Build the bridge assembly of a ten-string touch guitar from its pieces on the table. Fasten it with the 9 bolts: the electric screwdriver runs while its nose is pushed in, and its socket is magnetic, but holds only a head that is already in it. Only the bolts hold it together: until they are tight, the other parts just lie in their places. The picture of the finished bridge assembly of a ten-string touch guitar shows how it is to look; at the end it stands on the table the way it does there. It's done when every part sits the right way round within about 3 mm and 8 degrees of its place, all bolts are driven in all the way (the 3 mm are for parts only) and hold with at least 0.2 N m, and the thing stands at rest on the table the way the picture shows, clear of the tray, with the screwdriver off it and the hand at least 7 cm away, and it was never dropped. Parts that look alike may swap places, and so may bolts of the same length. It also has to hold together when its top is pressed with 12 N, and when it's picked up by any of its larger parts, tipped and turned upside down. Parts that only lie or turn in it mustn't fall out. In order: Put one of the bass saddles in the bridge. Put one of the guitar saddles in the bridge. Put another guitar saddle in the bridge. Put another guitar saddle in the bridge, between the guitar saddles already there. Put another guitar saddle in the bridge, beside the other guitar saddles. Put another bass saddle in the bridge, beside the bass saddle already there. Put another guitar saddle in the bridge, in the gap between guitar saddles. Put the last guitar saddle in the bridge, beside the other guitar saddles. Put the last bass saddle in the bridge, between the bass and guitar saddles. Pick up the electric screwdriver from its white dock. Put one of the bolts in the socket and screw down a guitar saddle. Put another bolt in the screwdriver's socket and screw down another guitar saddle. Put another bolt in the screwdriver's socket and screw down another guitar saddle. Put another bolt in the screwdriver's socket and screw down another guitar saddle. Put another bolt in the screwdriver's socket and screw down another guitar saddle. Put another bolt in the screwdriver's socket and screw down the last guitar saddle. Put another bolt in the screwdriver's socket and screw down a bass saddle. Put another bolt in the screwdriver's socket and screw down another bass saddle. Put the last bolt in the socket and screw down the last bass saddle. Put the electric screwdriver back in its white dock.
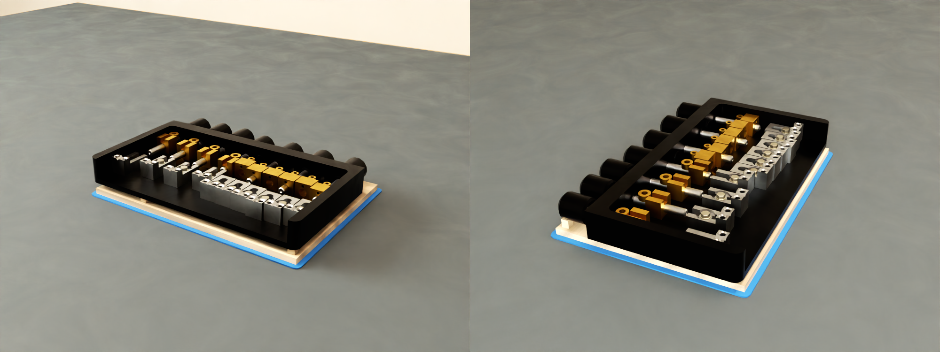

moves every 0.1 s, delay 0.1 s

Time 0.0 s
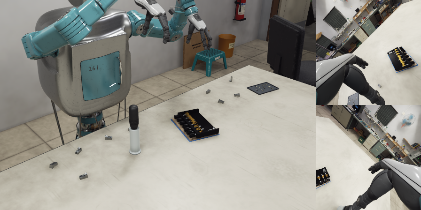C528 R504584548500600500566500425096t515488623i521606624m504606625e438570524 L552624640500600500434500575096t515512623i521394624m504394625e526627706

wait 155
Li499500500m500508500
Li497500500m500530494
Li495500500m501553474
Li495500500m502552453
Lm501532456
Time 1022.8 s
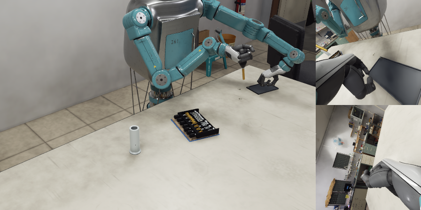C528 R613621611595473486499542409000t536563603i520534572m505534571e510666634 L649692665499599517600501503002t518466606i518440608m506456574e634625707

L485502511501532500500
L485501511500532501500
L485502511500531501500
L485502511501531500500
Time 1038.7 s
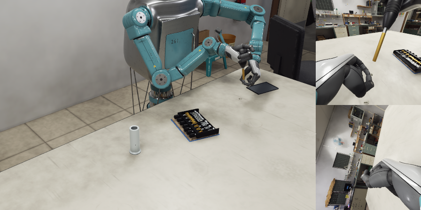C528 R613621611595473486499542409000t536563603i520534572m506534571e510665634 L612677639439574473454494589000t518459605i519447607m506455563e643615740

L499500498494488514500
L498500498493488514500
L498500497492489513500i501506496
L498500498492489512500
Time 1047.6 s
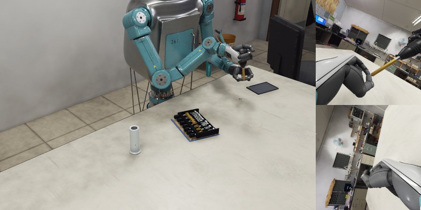C528 R613621611595473486499542409000t536563603i520534572m506534571e510665634 L610669633490526404403518515000t518459605i519447608m506455563e584674753

L500499500501505502500
L499499500500500500500
L499500500499494497500
L499500500498491495500e474508494
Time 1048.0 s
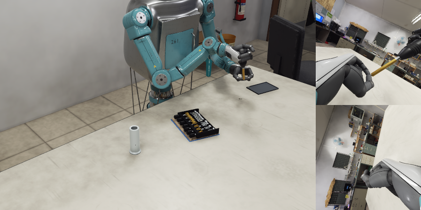C528 R613621611595473486499542409000t536563603i520534572m506533571e510665634 L610668633488526404403517517000t518459605i519447607m506455563e591672754

L499501500497491495500
L499501500497491495500
L499501500497490495500e476505491
L500500500497489495500
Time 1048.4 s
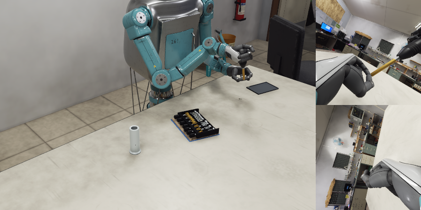C528 R613621611595472486499542409000t536563603i520534572m506533571e510665635 L611668632503522403403525503000t518459605i519447608m506455563e579675751

L500500500497491496500e488503492
L499500500499495498500
L500500500
Lt501492495i501507496
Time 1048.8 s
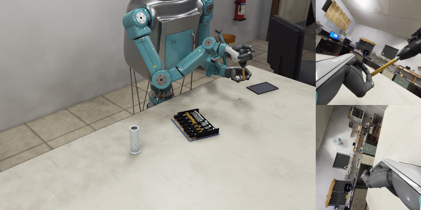C528 R613621611595472486499542409000t536563603i520534572m506533571e510666635 L611668632514519403405529492000t518459605i519447608m506455563e574676748

hold
Ri502510483m500510486
hold
L499500500e505499500
Lt501494497i501505497
Lt500498499i500502499e506500500
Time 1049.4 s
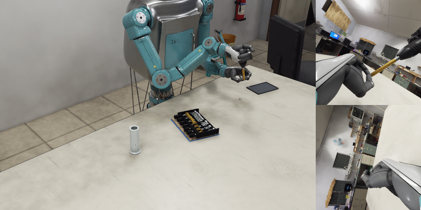C528 R613621611595472486499542409000t536563603i519534572m505533571e510665635 L611668632514520403405529492000t518459605i519447608m506455563e574676748

Lt500501500i500499500
Ri502510484 Lt500502500
Lt500503500i500497500
Lt500504500i499495500m500500502
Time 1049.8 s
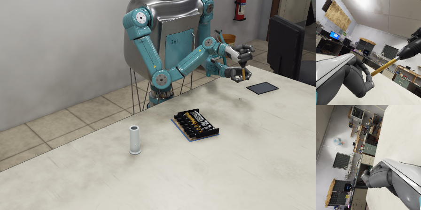C528 R613621611595472486499542409000t536563603i519534572m505533571e510666634 L611668632514520403405529492000t518460605i519446608m506455563e576676748

Lt500505500i499495500m500501505
Lt500504501m500502507
Li500498500m500501507
Lm500500505
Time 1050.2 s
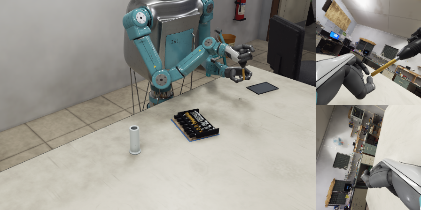C528 R613621611595473486499542409000t536563603i519534572m505533571e510666634 L611668632514520403405529492001t518465606i518441608m506457568e576676748

Lm500500504
Lm500500502
L500501501m500500502
L501503502
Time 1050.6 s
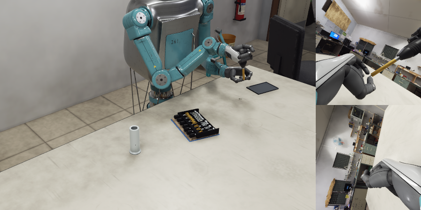C528 R613621611595473486499542409000t536563603i519534572m505533571e510666634 L611668632514519403405529492003t518466607i518440608m506457573e576676748

L502505502
L502506503
L502507504
hold
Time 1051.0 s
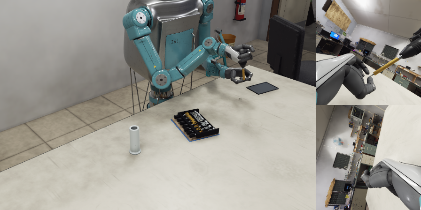C528 R613621611595473486499542409000t536563603i519534572m505533571e510666634 L612670633514519403405529492003t518466607i518440608m506457574e576676749

hold
hold
hold
hold
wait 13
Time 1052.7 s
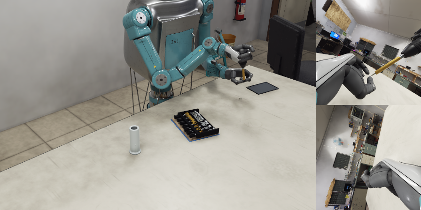C528 R613621611595473486499542409000t536563603i519534572m505533571e510666634 L612671634514520403405529492003t518466607i518440608m506457574e576676750

hold
hold
hold
hold
hold
hold
Ri503510485
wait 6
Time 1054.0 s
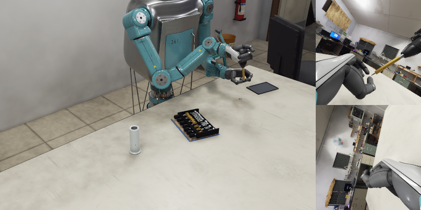C528 R613621611595473486499542409000t536563603i520534572m505533571e510666634 L612671634514520403405529492003t518466607i518440608m506457574e576676750

hold
Ri502510484
hold
hold
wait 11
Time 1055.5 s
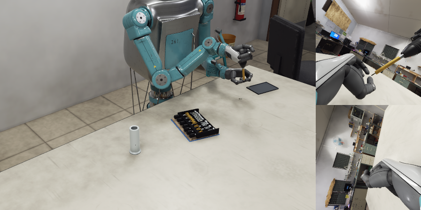C528 R613621611595473486499542409000t536563603i520534572m505533571e510666634 L612671634514520403405529492003t518466607i518440608m506457574e576676750

hold
hold
hold
Rm501510485
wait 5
Rm500511486
hold
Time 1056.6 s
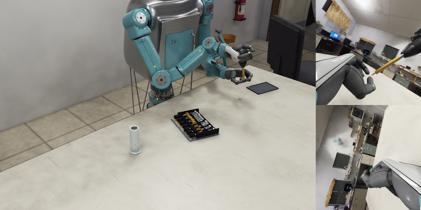C528 R613621611595473486499542409000t536563603i520534572m506533571e510666634 L612671634514520403405529492003t518466607i518440608m506457574e576676750

hold
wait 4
R500498500 L500502501
R499497499e500497494 L501505502
R493495494499501502500 L504507506502500500500
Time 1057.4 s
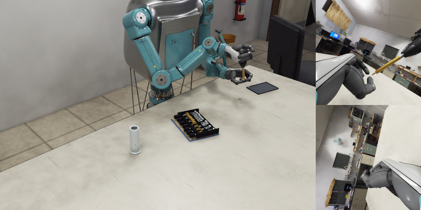C528 R613621611595473486499542409000t536563603i520534572m506533571e511666634 L612672634514519403405529492003t518466607i518440608m506457574e576675750

R483494486496503504500e488498484 L507507512505502501500
R473494478494504505500 L513505519510504503500
R466494472492505506500e474500476 L520503525515506504500e537486529
R463497469491506508500 L523502529519507503500
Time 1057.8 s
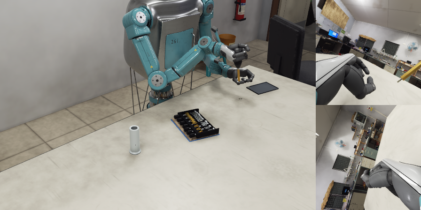C528 R604619604596476484493536407000t536563603i520534572m506533571e506665629 L616675640510530405404527499003t518466607i518440608m506457574e580674755

R463499469490506508500 L524501530520507503500
R463504469490506508500i501510485e466508498 L523501530521508503500e558461528
R463509469490506507500 L524501530521508502500
R466516470491506507500 L525504530521507501500
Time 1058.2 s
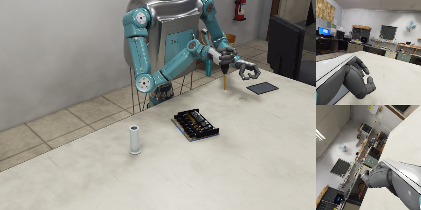C528 R588620590596484478482521404000t536563603i519535572m506533571e492666622 L626676654498557418404521517003t518466607i518440608m506457574e602662768

R469523471491506507500e459499493 L524506529521507500500e542449518
R472530475491506507500 L522508529520508499500
R475536479491506507500i502510484e469508518 L522510529520507498500
R481536485493505505500e481514532 L522513527521507498500
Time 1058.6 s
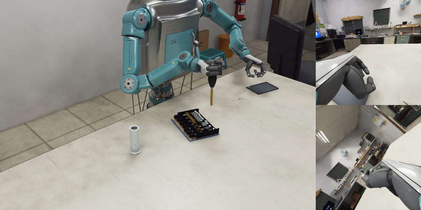C528 R575631578596490472472505404000t535563603i519535572m506533571e475667621 L635680667491578439407514533003t518466607i518440608m506457574e620641776

R489530490496504503500e492514532 L522516524521507497500
R495520495498502502500e499510524 L520520522520507496500
R498511498 L517525520520507495500
R499504500500501501500i503510485 L513525516518507495500
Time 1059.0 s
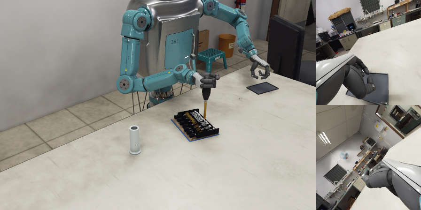C528 R571642575595492469469498405000t535563603i519534572m506533571e470672633 L644688679490593466411507545003t518466607i518440608m506457574e627628778

Re503502506 L509521511514505496500
R501500501 L505514506509503497500
L501506503
hold
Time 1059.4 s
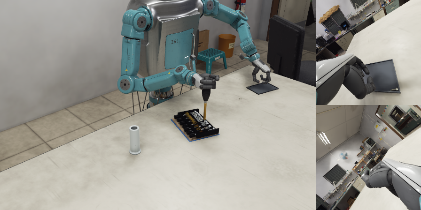C528 R571643575594493468468498405000t536563603i520535572m506533571e470673636 L648696683493598483415503552003t518466607i518440608m506457574e628630775

hold
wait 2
Rm500511486
hold
hold
